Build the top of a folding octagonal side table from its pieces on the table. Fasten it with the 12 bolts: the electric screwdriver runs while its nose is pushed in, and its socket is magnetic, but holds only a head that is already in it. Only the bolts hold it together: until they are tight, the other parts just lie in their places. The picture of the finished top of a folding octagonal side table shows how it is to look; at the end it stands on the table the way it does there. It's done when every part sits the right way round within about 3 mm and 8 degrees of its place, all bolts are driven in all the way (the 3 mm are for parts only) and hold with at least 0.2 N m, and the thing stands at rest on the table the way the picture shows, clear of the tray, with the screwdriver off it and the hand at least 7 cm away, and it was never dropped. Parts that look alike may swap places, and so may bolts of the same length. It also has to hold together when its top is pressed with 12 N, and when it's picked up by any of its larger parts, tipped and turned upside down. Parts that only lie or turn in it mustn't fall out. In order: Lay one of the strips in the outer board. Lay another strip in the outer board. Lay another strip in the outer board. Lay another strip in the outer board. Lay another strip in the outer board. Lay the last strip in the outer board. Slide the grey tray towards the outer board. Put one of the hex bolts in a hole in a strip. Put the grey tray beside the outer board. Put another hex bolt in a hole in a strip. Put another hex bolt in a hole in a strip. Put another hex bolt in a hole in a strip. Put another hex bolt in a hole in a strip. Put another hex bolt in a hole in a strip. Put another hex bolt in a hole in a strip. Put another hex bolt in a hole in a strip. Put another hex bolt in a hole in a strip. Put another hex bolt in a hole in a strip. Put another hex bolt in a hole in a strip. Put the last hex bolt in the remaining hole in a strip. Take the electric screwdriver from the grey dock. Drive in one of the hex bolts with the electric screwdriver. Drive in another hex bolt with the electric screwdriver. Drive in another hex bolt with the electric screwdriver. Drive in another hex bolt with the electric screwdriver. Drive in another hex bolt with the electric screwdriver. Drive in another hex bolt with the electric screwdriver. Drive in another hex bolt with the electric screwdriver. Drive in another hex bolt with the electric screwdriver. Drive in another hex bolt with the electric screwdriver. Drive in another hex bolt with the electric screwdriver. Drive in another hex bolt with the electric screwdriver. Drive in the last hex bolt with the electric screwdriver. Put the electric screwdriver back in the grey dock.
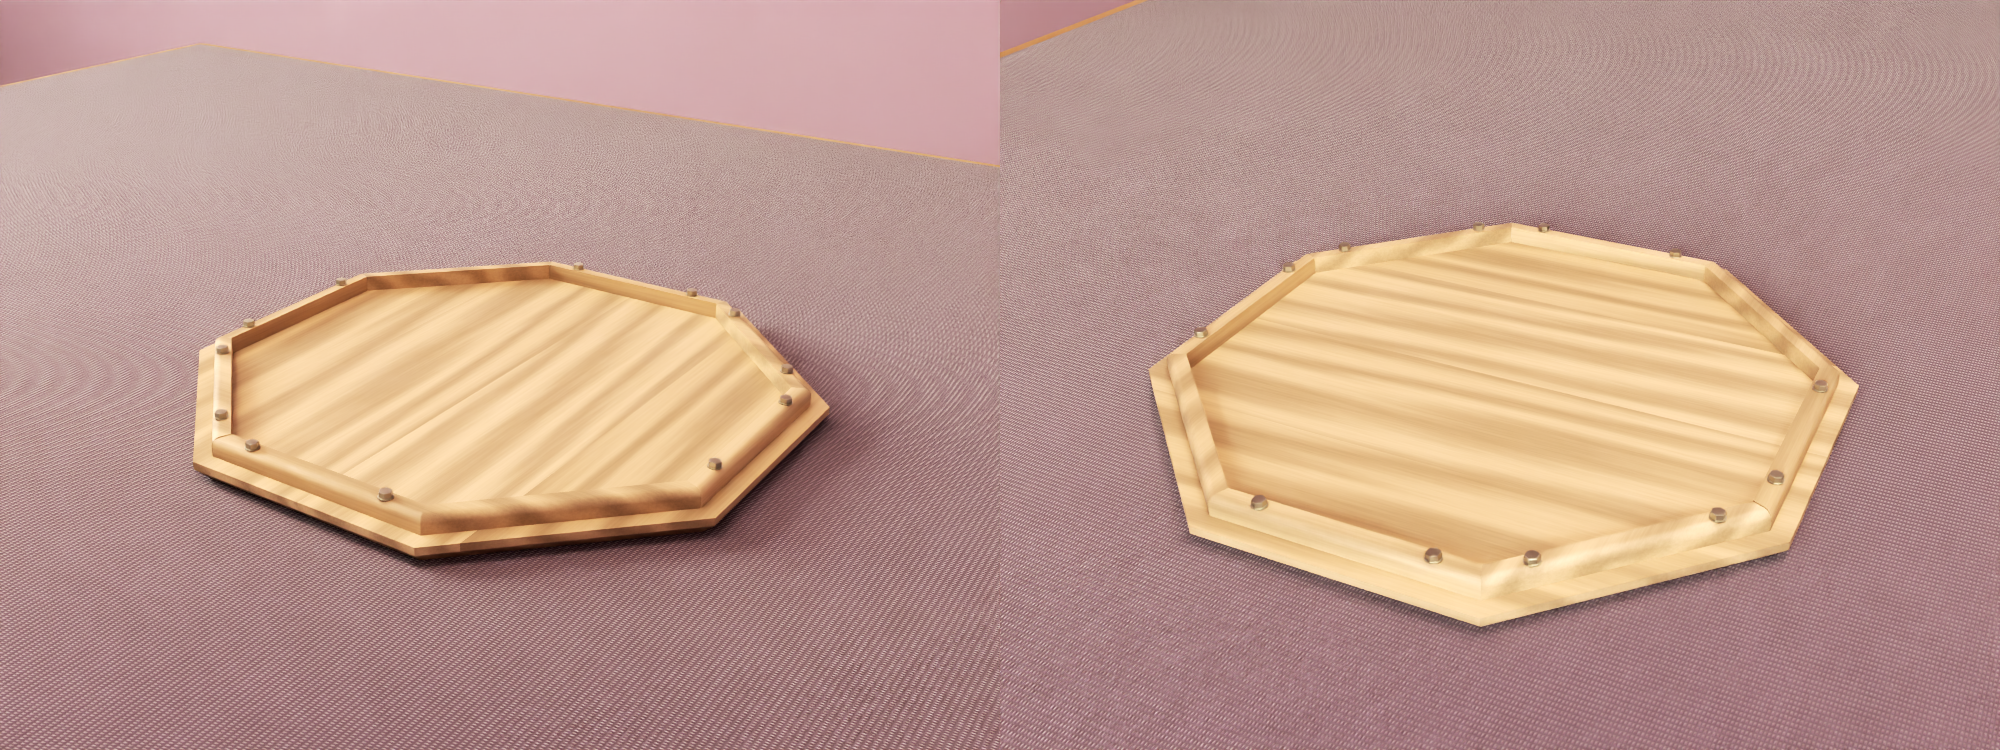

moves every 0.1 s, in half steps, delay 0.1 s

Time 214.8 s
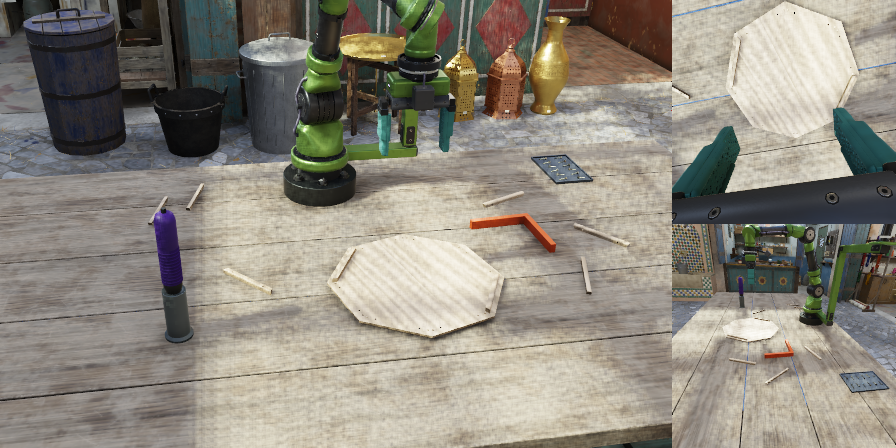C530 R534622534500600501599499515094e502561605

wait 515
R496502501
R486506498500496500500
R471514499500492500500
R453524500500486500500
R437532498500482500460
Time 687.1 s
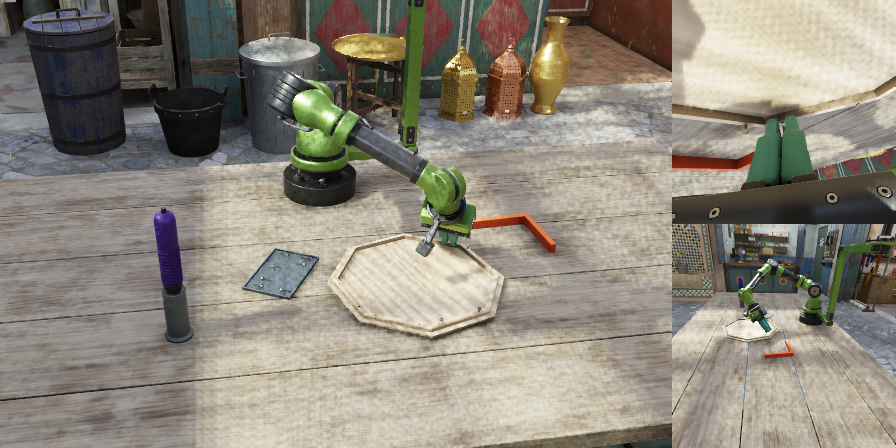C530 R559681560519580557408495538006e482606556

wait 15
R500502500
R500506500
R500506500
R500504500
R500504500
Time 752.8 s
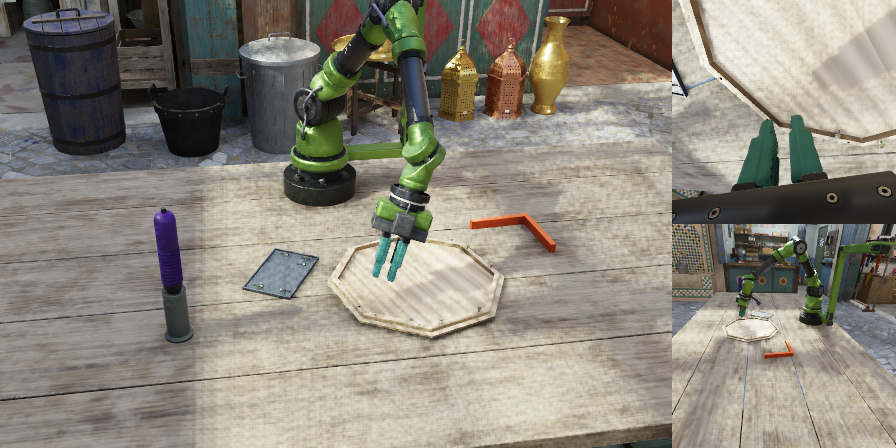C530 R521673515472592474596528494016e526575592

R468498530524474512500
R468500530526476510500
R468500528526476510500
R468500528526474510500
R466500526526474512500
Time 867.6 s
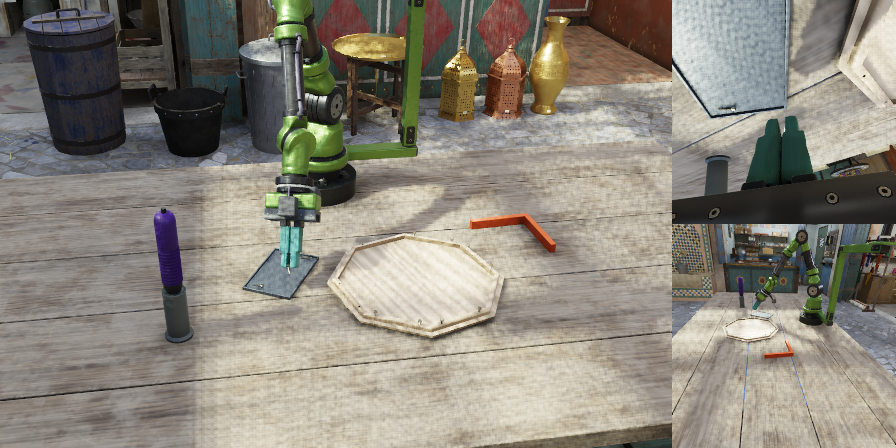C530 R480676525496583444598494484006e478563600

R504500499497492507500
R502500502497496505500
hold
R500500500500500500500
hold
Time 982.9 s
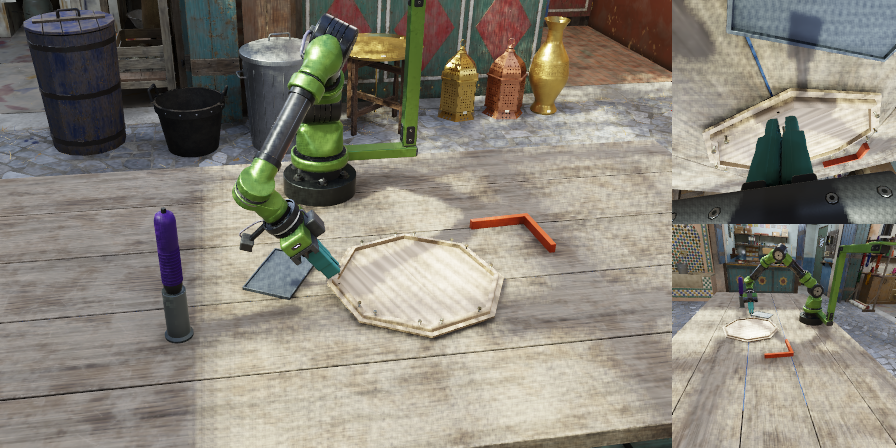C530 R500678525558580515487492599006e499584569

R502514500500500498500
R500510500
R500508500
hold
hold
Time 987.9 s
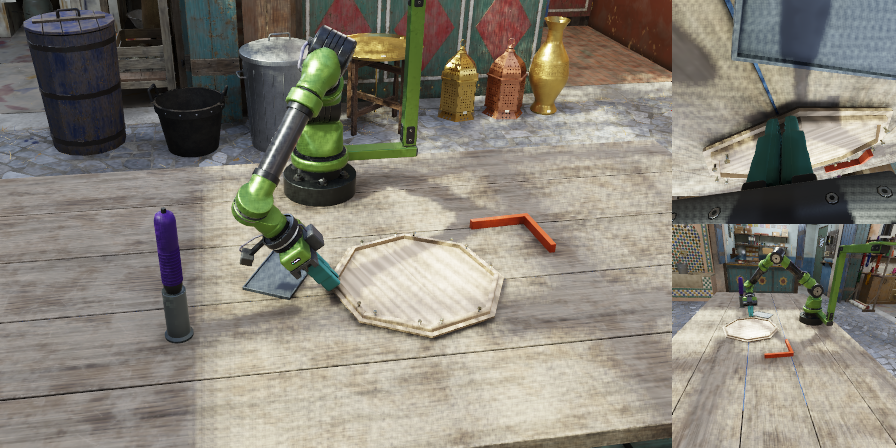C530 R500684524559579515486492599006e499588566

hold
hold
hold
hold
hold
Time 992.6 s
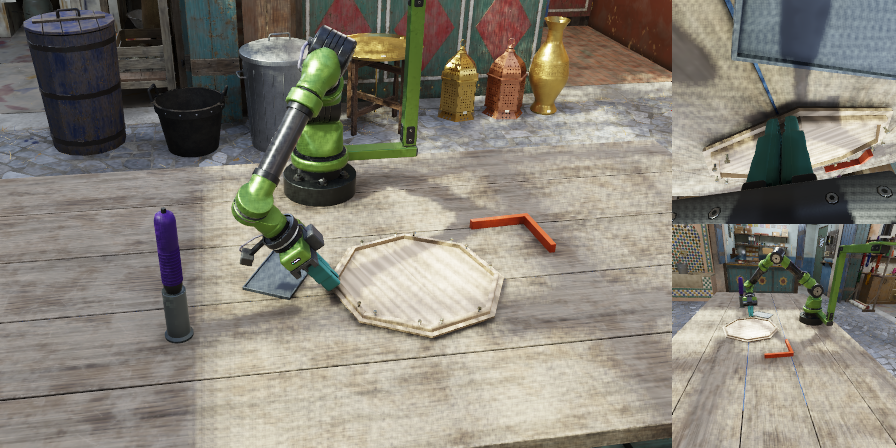C530 R500684524559579515486492599006e499588566

hold
hold
hold
hold
hold
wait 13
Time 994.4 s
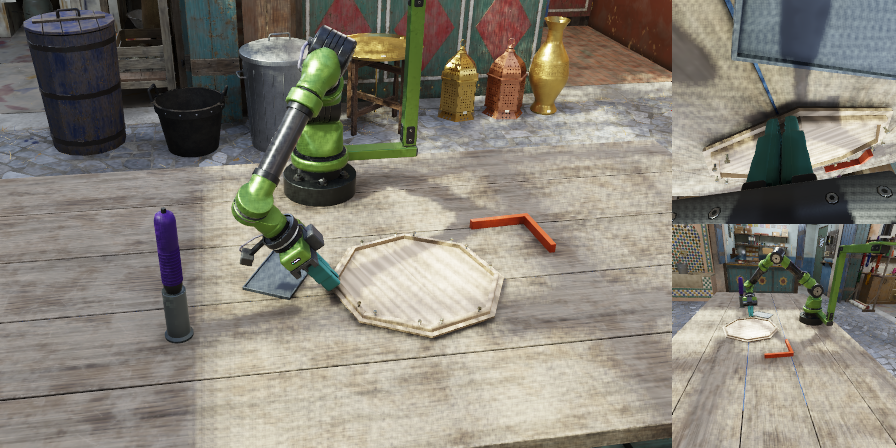C530 R500684524559579515486492599006e499588566

hold
hold
hold
hold
hold
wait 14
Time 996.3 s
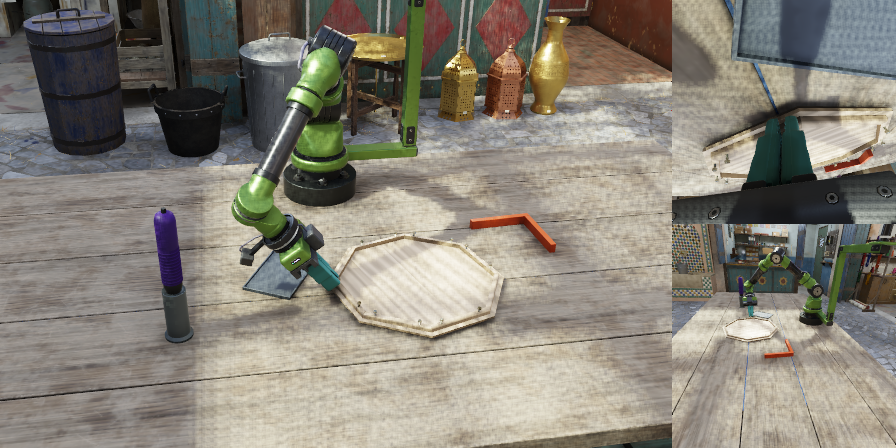C530 R500684524559579515486492599006e499588566

hold
hold
hold
hold
hold
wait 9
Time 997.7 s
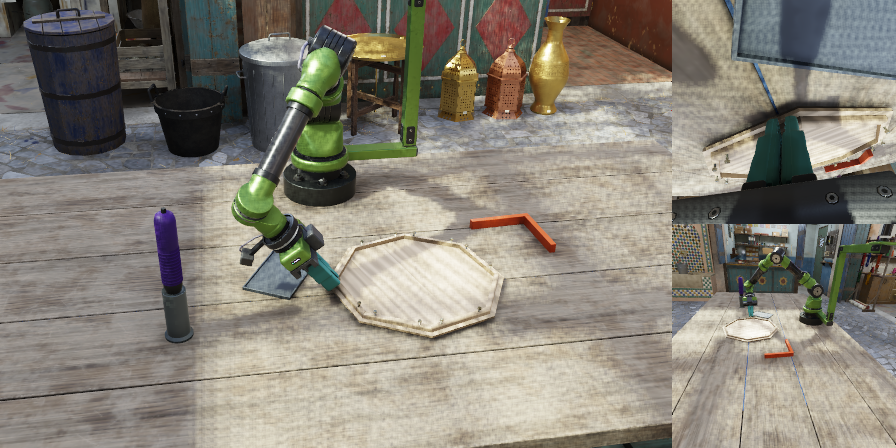C530 R500684524559579515486492599006e499588566

hold
hold
hold
R500500500500500500515
R500500500500500500505
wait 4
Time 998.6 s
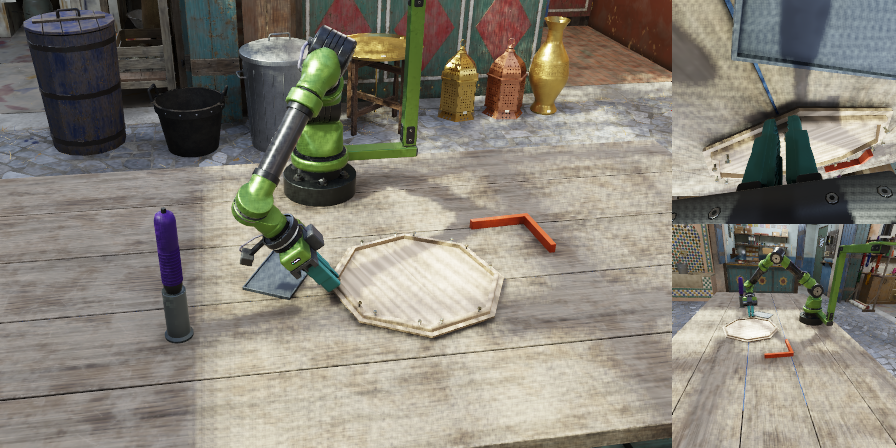C530 R500684524559579515486492599011e499588566

hold
R500494500
R500486500
R498474500498498502500
R492464499494496503500
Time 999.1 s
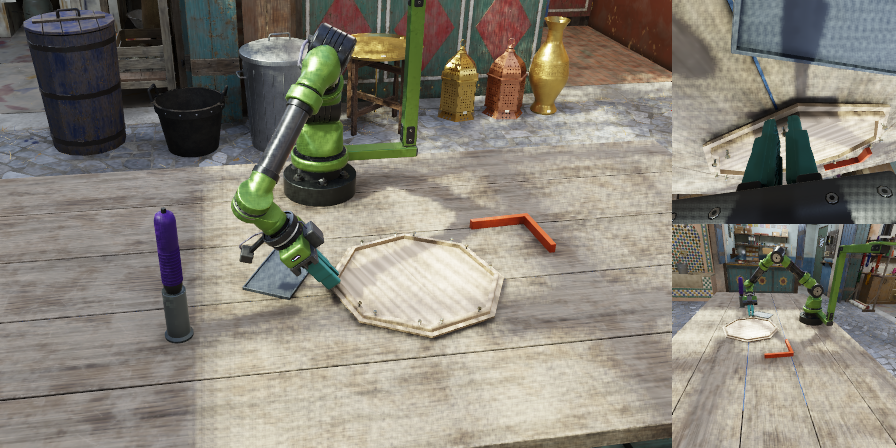C530 R500682524559579515486492599011e498587566

R484464499489492506500
R475470498485486507500
R467478497479482510500
R459482497476478512540
R457482495474478512540
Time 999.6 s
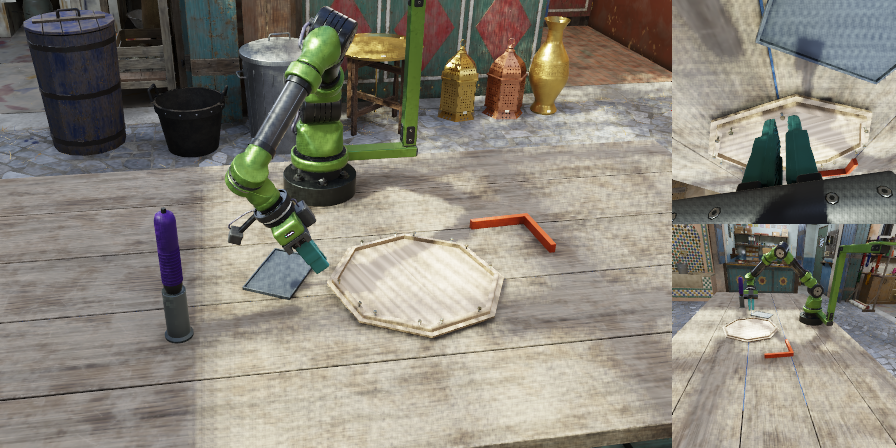C530 R494673524552585510475505597011e499581572

R455482495474478512540
R457484495474478512540
R457486495472478513540
R457488495472476513535
R457488495474476512500
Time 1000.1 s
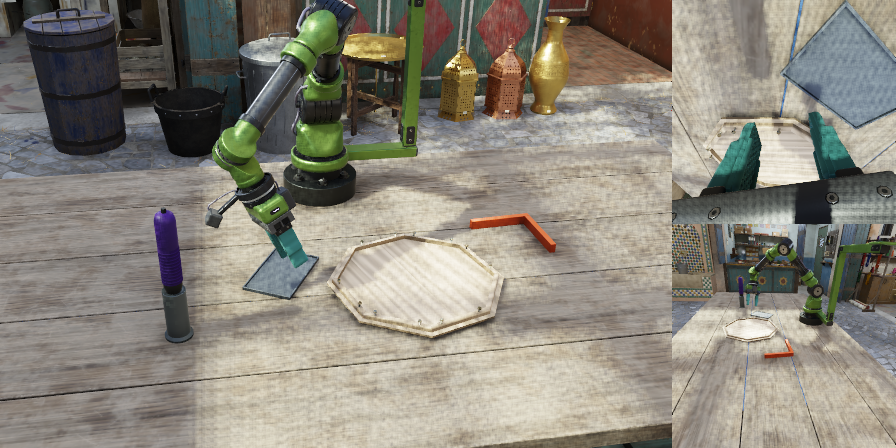C530 R482669522540591496453524585051e499576577

R457488495474478512500
R457486495474478512500
R459486495474478512500
R458486493472478513500
R456488493472478513500
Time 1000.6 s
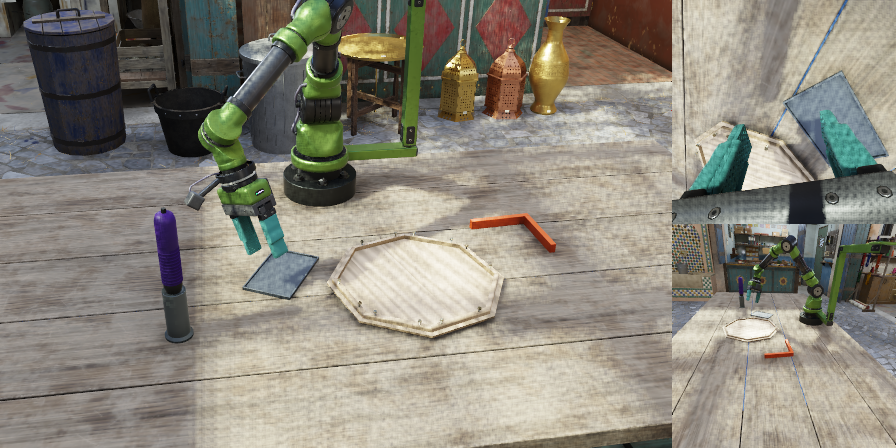C530 R470665521531593481433536565069e497572581

R459488495474478512500
R459490495474478512500
R459488495472476513500
R459488497472476513500
R459490495474478512500
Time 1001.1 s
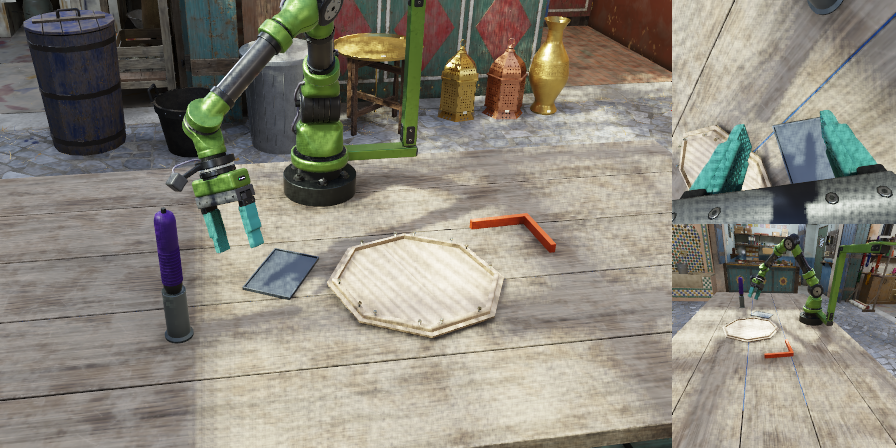C530 R458662519526589463417540539069e492570585

R460490492474478512500
R460490492472478513500
R461490494472476513500
R461492494474476512500
R461492494474478512500
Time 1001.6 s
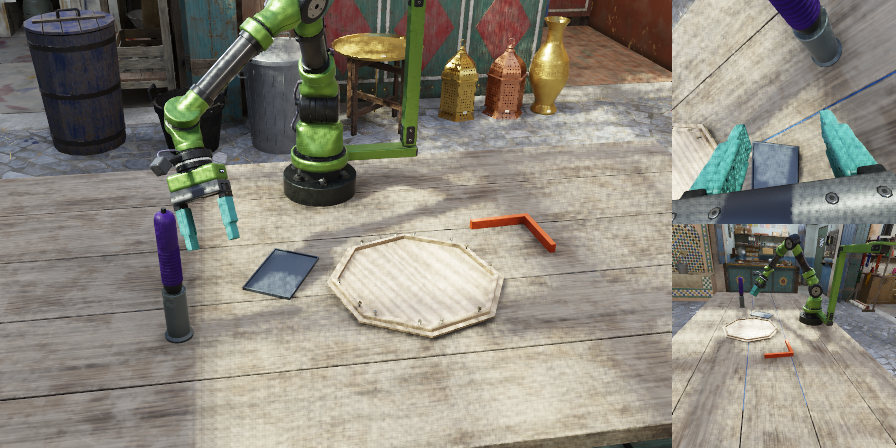C530 R447659518526581447407536510069e485569586

R461492494471478511500
R461494494472478513500
R461496494472478513500
R461494496472478513500
R461494496474478512500
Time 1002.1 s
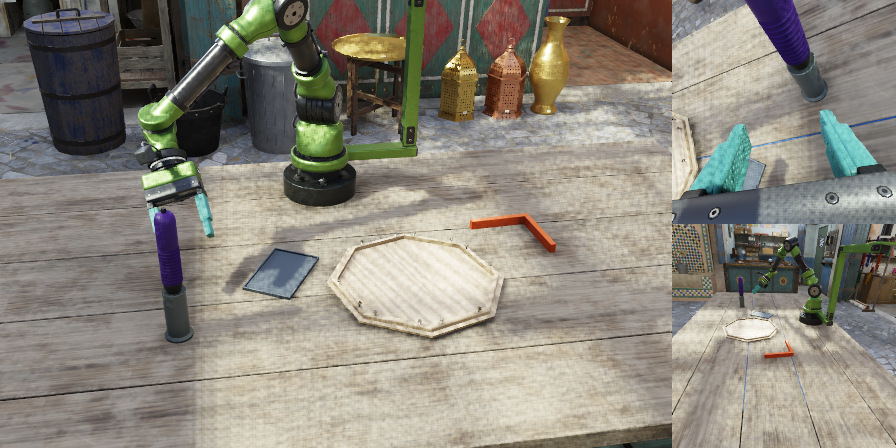C530 R436658516529569433404524482069e476572585

R461494496474478512500
R461496496474478512500
R468498493475480510500
R477498486479482510500
R488498478483488507500
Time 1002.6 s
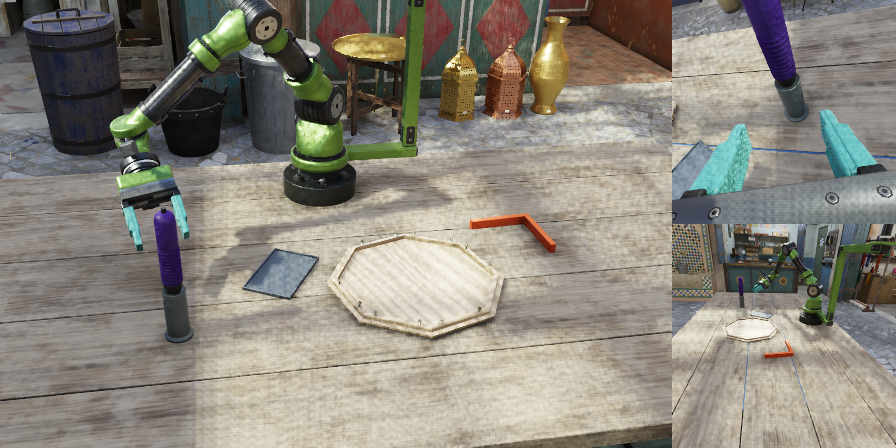C530 R427657515537556425409506460069e464578582

R501498467488492504500
R509500466494496503500
R513500467
R509500478
R505500491
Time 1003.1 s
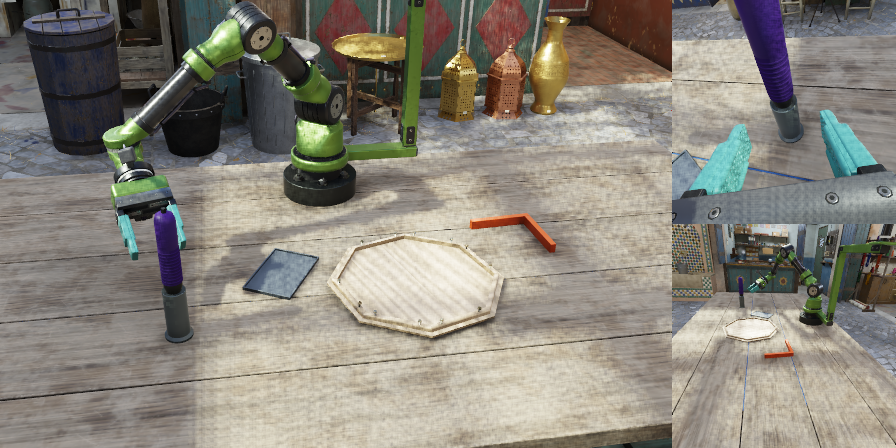C530 R428656507539551424411500454069e462582580

hold
hold
hold
hold
hold
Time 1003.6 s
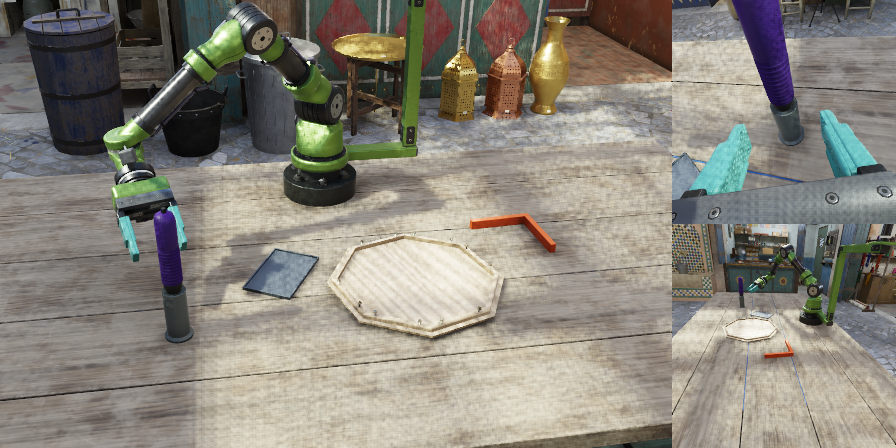C530 R428656506539551424411500454069e462582579

hold
hold
hold
hold
hold
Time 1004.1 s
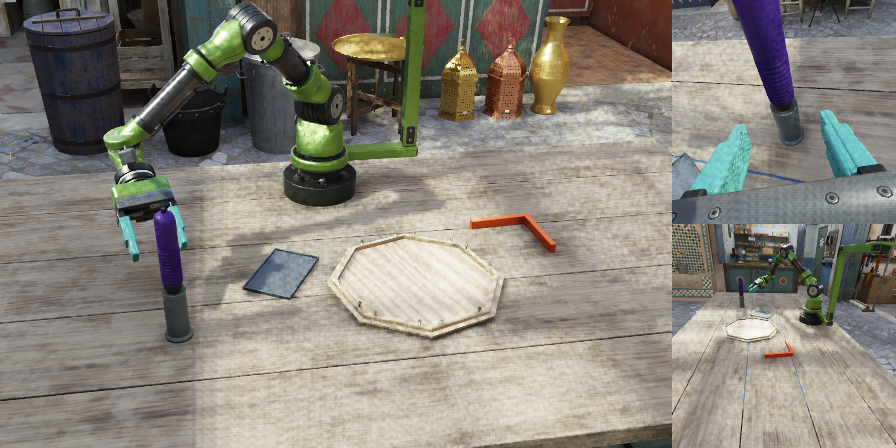C530 R428656506539552424411500454069e462582579

hold
hold
hold
hold
hold
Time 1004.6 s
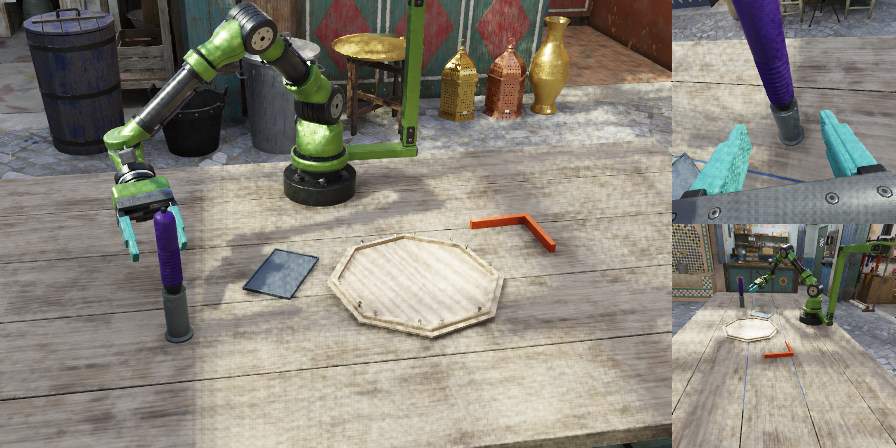C530 R428656506539552424411500454069e462582579

hold
hold
hold
hold
hold
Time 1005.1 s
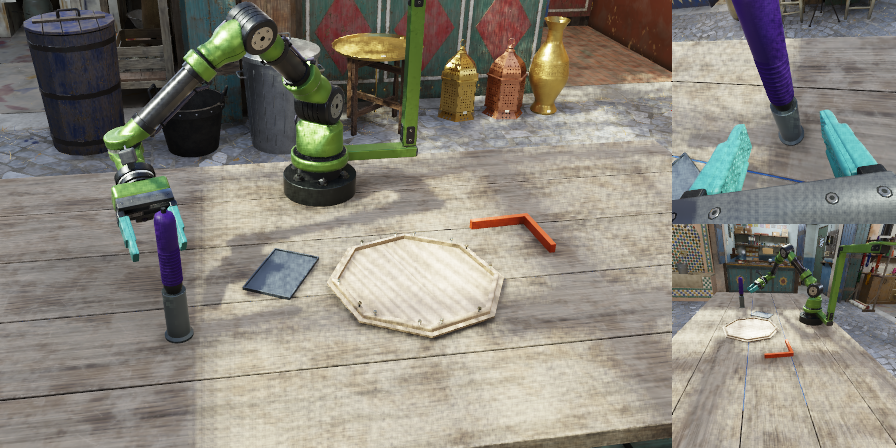C530 R428656506539552424411500454069e462582579

hold
hold
hold
hold
hold
